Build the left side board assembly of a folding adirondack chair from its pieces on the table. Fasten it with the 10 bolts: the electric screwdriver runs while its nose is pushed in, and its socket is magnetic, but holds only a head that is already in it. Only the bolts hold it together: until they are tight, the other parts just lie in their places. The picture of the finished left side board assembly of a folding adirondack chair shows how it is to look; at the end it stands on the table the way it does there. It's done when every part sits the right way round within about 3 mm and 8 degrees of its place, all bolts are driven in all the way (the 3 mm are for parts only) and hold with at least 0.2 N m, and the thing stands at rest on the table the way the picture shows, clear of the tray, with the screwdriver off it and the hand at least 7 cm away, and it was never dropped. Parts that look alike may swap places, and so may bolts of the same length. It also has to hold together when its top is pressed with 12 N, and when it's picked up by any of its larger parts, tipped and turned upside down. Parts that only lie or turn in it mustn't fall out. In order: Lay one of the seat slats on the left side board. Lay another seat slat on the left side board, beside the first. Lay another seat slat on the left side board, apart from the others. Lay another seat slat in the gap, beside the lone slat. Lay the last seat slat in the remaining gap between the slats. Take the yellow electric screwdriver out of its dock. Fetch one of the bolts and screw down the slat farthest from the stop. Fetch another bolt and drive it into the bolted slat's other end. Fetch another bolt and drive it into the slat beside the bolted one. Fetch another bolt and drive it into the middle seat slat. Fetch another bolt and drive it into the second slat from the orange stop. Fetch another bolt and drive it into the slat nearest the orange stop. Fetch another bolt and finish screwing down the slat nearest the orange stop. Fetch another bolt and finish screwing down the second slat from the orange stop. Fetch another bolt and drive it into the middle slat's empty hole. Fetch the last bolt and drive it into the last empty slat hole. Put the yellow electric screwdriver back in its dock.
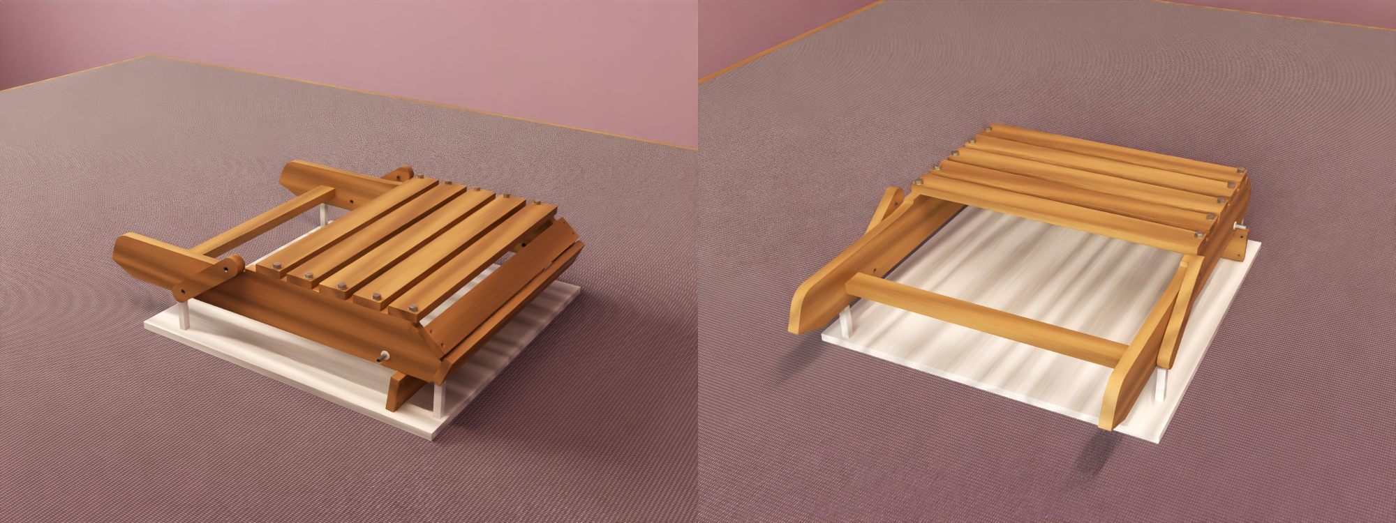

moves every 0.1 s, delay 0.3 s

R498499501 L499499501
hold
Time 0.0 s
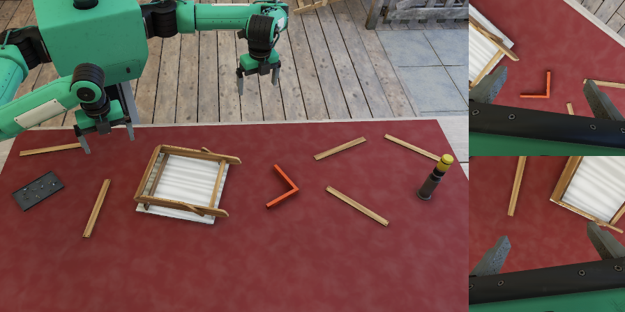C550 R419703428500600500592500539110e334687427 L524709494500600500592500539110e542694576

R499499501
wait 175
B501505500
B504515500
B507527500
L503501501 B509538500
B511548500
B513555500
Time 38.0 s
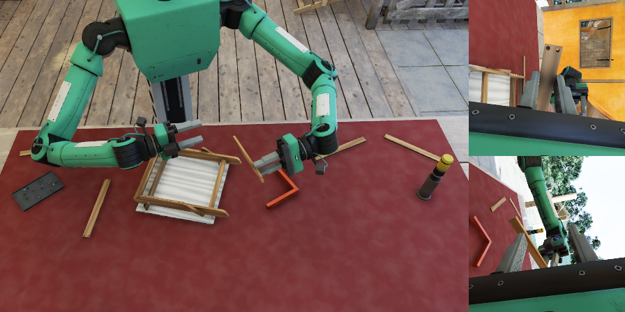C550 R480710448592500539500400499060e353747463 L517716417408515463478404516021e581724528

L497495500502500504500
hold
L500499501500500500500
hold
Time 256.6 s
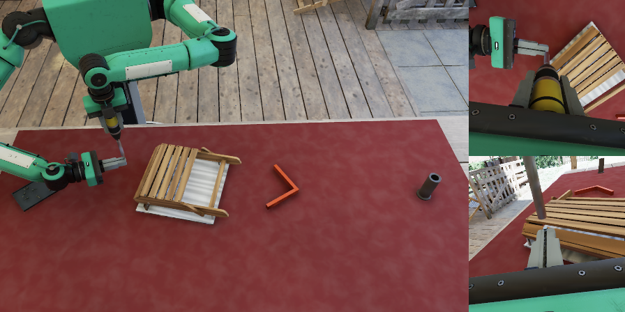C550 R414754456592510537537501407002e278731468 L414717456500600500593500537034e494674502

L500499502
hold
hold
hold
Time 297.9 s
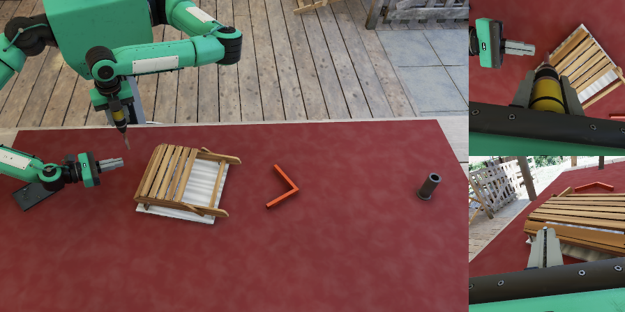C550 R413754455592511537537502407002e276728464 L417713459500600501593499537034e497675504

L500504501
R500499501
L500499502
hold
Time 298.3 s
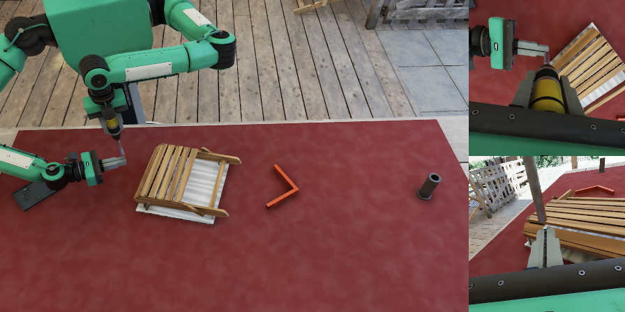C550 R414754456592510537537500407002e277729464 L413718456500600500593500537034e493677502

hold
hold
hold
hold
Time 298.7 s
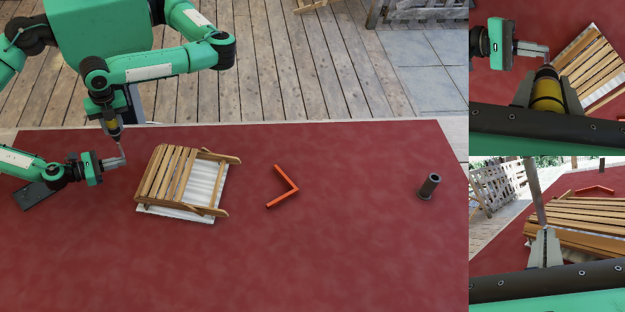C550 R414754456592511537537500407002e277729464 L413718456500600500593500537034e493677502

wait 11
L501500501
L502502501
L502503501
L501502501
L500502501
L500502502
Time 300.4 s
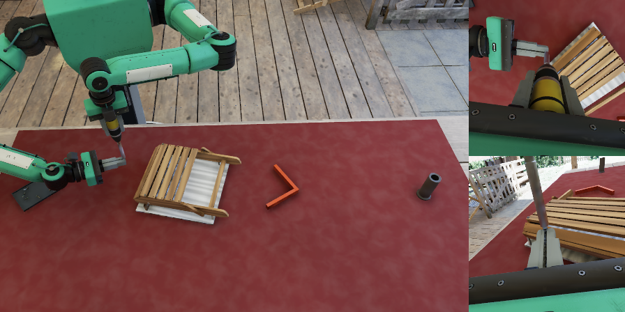C550 R414754456592511537537500407002e277729464 L414719456500600500593500537034e493678502

L500503502
L501503501
L501503501
hold
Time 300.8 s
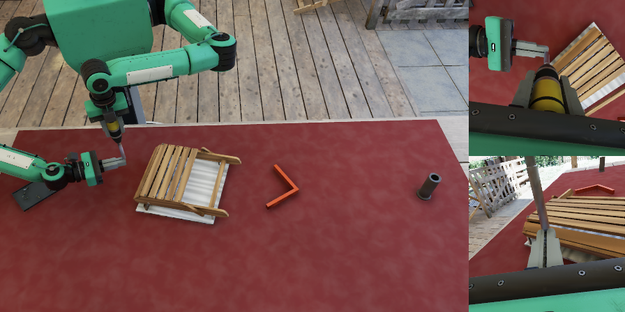C550 R414755456592511537537501407002e277729464 L414720456500600500593500537034e493678502

hold
hold
L500502501500500500500
L500503501
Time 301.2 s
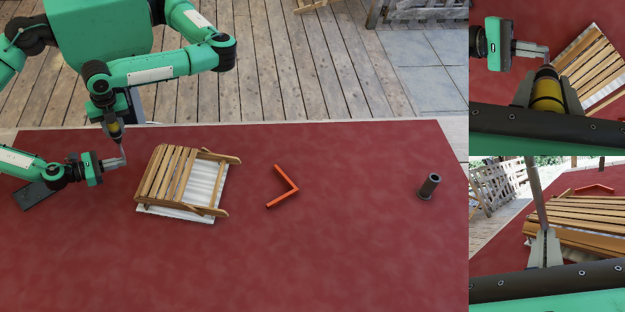C550 R414755456592511537537500407002e277729464 L414721456500600500593500537034e494679502

hold
L500503501
hold
L500501501
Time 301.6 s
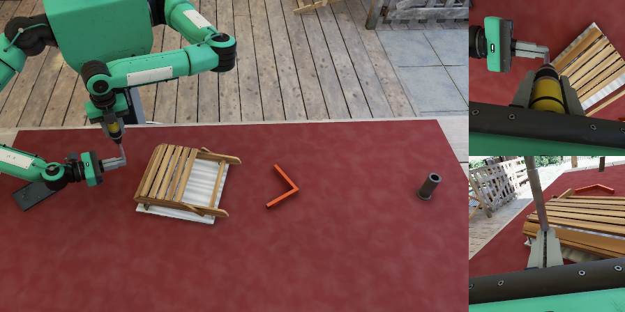C550 R414755456592511537537501407002e277729464 L414721456500600501593500537034e493679502

L500498502
L500495502
hold
hold
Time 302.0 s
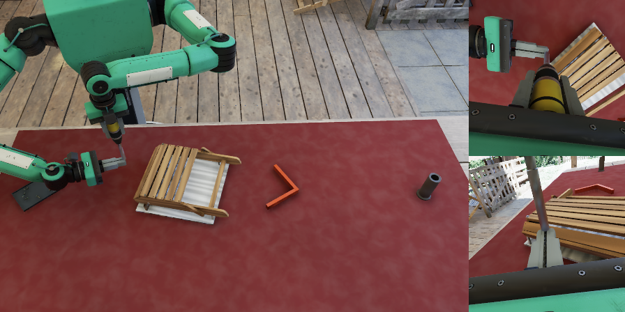C550 R414755456592511537537501407002e277728464 L414721456500600501593499538034e493679501

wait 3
R500500501500500500514
hold
L500498501
hold
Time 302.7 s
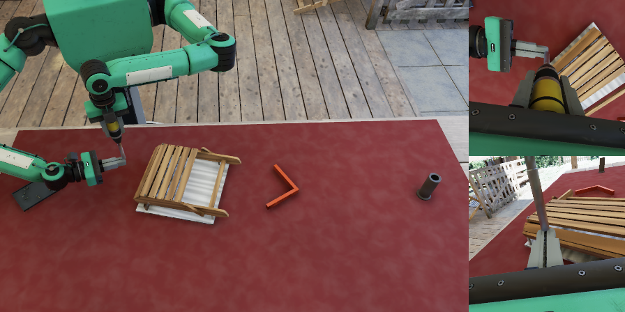C550 R414754456592511537537500407002e277729464 L414721456500600501593499537034e493678501

R501499502
hold
L501497502
L501493502
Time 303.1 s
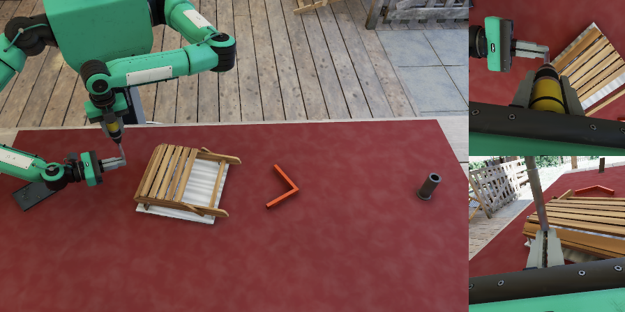C550 R414754456592510537537501407014e277729464 L413721456500600501593500537034e493679501

L500490502
L500488502
L500488501
hold
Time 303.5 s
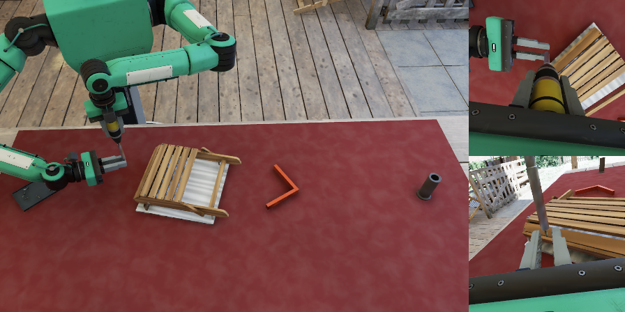C550 R414754456592510537537501407016e277729464 L413720456500600501593500537034e493678502

L501497502
hold
hold
hold
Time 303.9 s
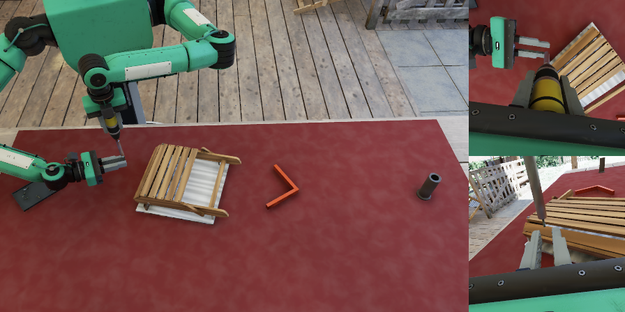C550 R414754456592510537537501407016e277729464 L413716456500600501593500537034e493676502

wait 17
L503498503
R501499501500500500503 L507498507
R504498500499499502500 L515498512
R509497499498499504493 L523499517
R517497498496497507500 L531500522e529501519
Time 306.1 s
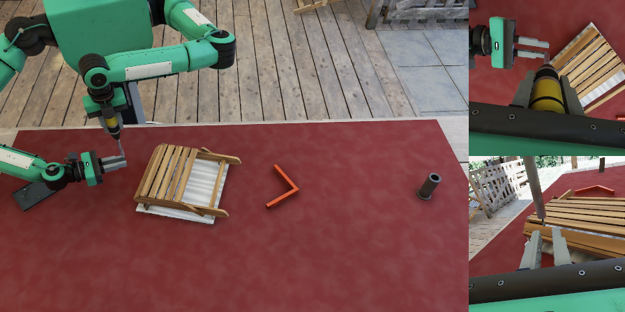C550 R414754456592510537537501407016e277729464 L414716456500600501593500537034e493676502

R526497497493495511500 L537500525
R534497495491493514500e542468465 L538501526
R539498493490491517500 L537504527
R539501492490490518500 L534506526
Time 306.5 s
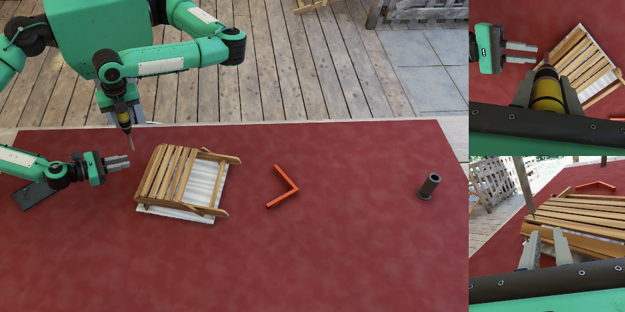C550 R418754455590517539540500408019e281726460 L423716463500600500593500537034e503677508

R537505493491490516500 L531508524
R530509495493492513500 L524509519
R521513496495495509500 L517509513
R511513497497497505500 L510507508
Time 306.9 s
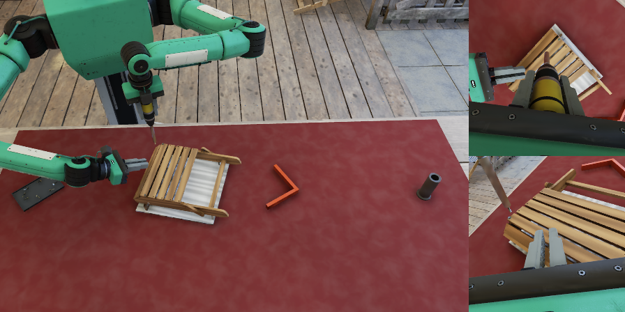C550 R434754452578543546552499415007e302711445 L439719474500600500593500537034e518679520

R503512499 L504505504
R500508500 L500502502
L499500501
R500503501
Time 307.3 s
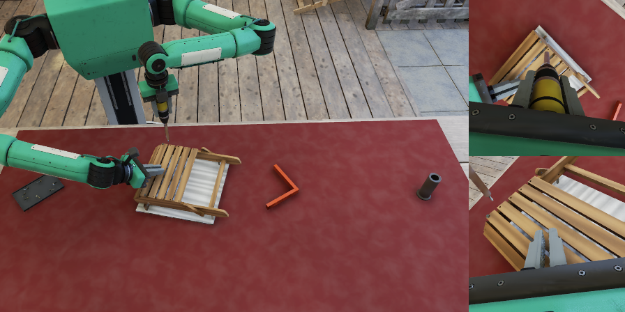C550 R444759450566557550560501420007e319706441 L448723480500600500593500537034e525683528

hold
hold
hold
hold
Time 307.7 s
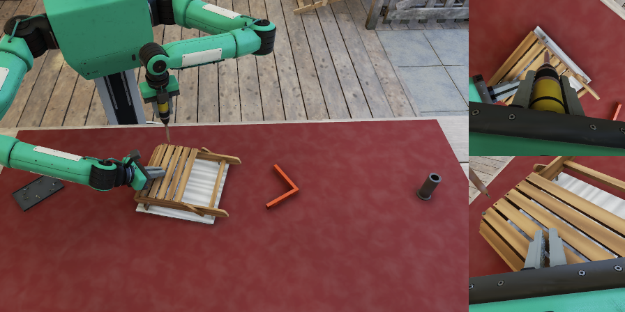C550 R445761449566557549560500420007e320708441 L448724480500600501593500537034e525684529

hold
hold
hold
hold
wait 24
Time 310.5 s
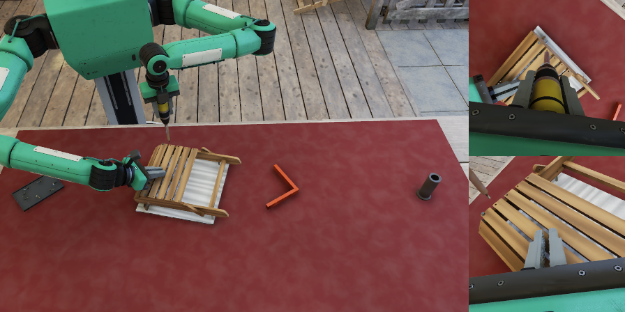C550 R445761449566556549560500420007e320708441 L448724480500600501593500537034e525684529

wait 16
L500500501
L500502501
L500504501
L500504501
L500504501
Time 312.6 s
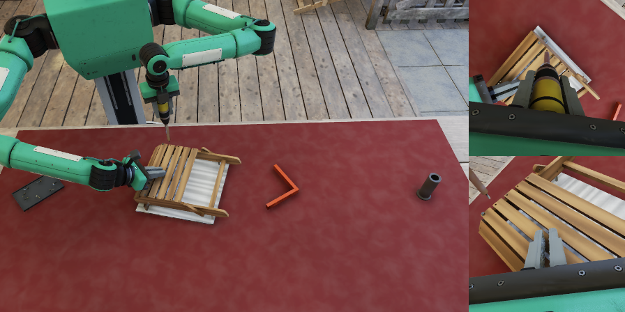C550 R445761449566556549560500420007e320708441 L448725480500600501593500537034e525684529

L499504500
L499504500
L500504501
L500503501
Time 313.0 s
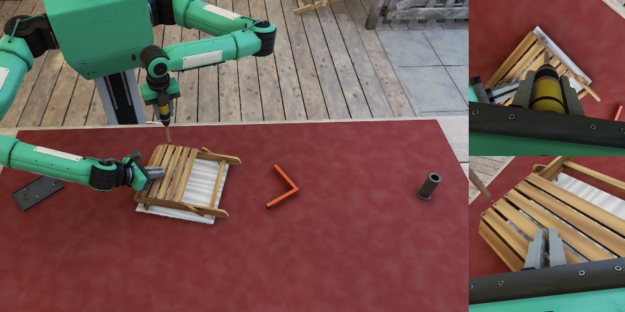C550 R445761449566557549560500420007e320708441 L448727480500600501593500537034e526685529

L500503501
L500505501
hold
hold
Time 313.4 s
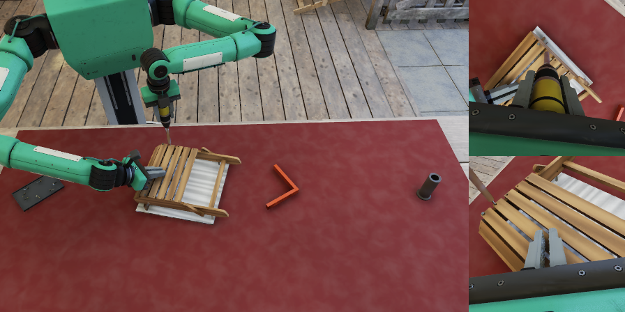C550 R445761449566557549560500420007e320708441 L448729480500600500593500537034e526686529

hold
L499500501
L499501501
L499503501
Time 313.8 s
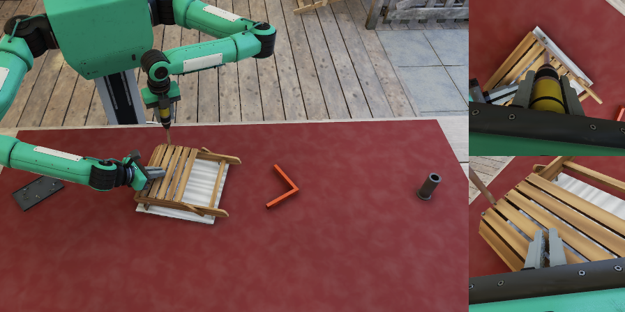C550 R445761449566557549560500420007e320708441 L448730480500600500593500537034e526687529

L500504500
hold
hold
L500503501
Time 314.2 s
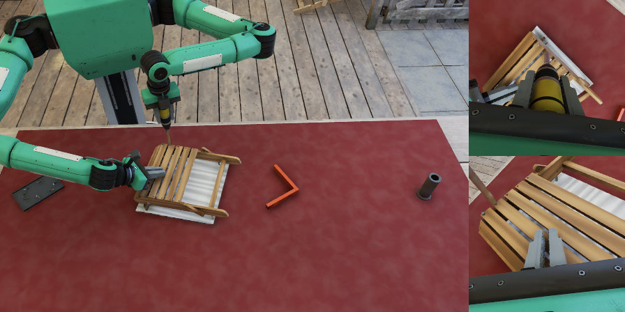C550 R445761449566557549560500420007e320708441 L448731480500600500593500537034e526687529

L500503502
L499503502
hold
L499503501
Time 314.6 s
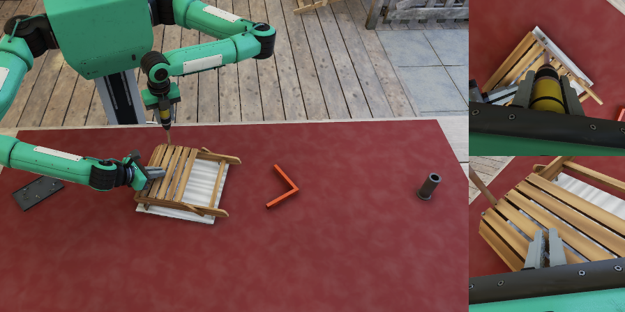C550 R445761449566557549560500420007e320708441 L448731480500600500593500537034e526688529

L499504501
L499504500
L499503500
hold
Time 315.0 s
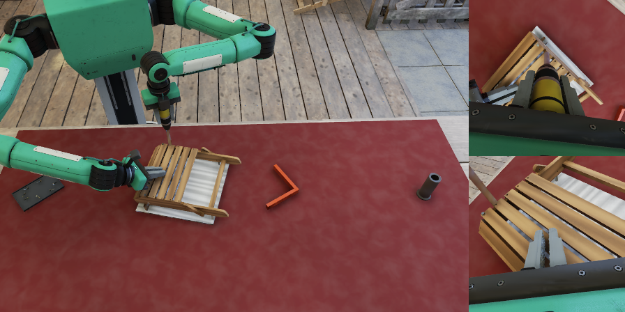C550 R445761449566557549560500420007e320708441 L448732480500600500593500537034e526688529

L500503500
hold
hold
L500503501
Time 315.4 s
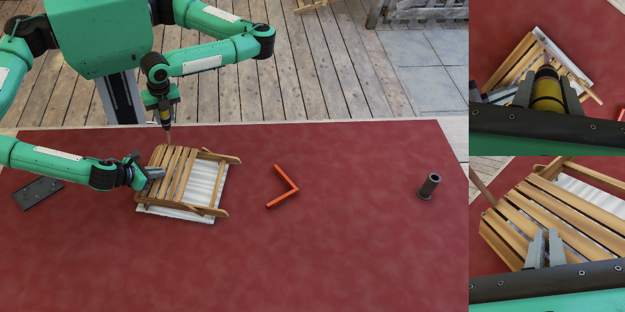C550 R445761449566557549560500420007e320708441 L448732480501600501593499537034e526688529

hold
Le496539497
hold
hold
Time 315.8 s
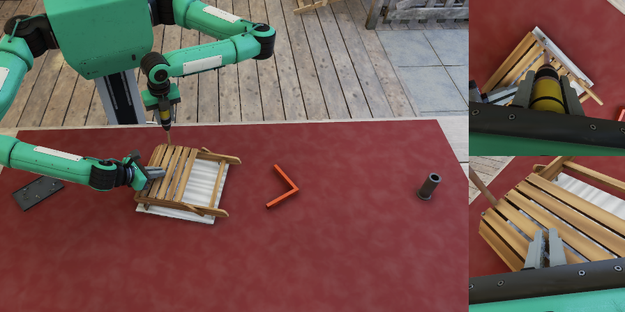C550 R445761449566557549560500420007e320708441 L448732480500600501593499537034e526688529

L500503500
L499504501
hold
hold
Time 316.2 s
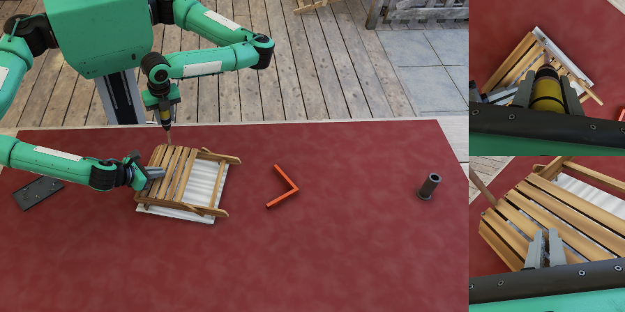C550 R445761449566557549560500420007e320707441 L448732480500600501593500537034e525697528

hold
hold
L500504500
hold
